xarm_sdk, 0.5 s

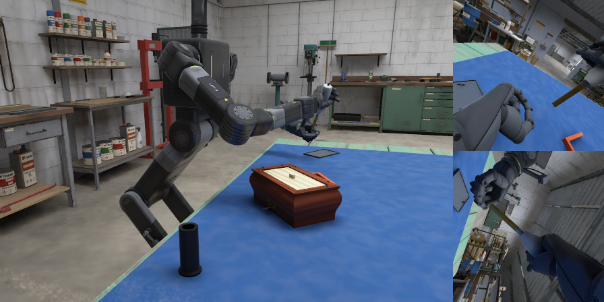R 514 144 268, 80 60 -8, -55 77 30, 0, tips 17 67 115, 20 78 126, 4 42 122, -12 59 120, -29 65 109. L 421 203 109, 45 -80 -40, -87 -49 0, 0, tips 18 -41 106, 19 -53 107, 7 -45 63, -10 -43 56, -22 -42 51. Base. Camera 591 -1251 401, -35 91 -24, 93 36 -1
right.set_servo_cartesian([513.7, 144.1, 268.5, 105.2, 71.6, 141.5])
right.set_gripper_position(0)
right.move_thumb(17.4, 66.7, 115.1)
right.move_index(20.3, 78.2, 125.6)
right.move_middle(4.1, 42.1, 121.9)
right.move_ring(-12.5, 59.4, 120.1)
right.move_little(-28.8, 65.2, 109.1)
left.set_servo_cartesian([420.8, 203.5, 108.5, 179.9, -66.5, -60.2])
left.set_gripper_position(0)
left.move_thumb(18.1, -41.2, 105.7)
left.move_index(19.4, -53.4, 107.2)
left.move_middle(6.7, -44.8, 62.7)
left.move_ring(-10.3, -43.0, 55.9)
left.move_little(-22.0, -41.8, 50.9)
base.move(0.0, 0.0, 0.0)

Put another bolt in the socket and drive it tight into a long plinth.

right.set_servo_cartesian([514.0, 145.5, 267.5, 106.5, 71.2, 142.8])
right.move_thumb(18.9, 84.9, 103.0)
right.move_index(20.1, 73.3, 125.7)
right.move_middle(5.4, 35.6, 118.4)
right.move_ring(-12.3, 59.8, 119.9)
right.move_little(-28.8, 64.4, 109.0)
left.set_servo_cartesian([426.0, 180.3, 131.3, 179.1, -72.0, -56.1])
left.move_thumb(20.1, -56.1, 96.6)
left.move_index(22.2, -37.4, 94.2)
left.move_middle(6.7, -44.8, 62.6)
left.move_ring(-10.5, -43.4, 56.3)
left.move_little(-21.2, -41.8, 51.1)
base.move(0.0, -0.2, 0.0)
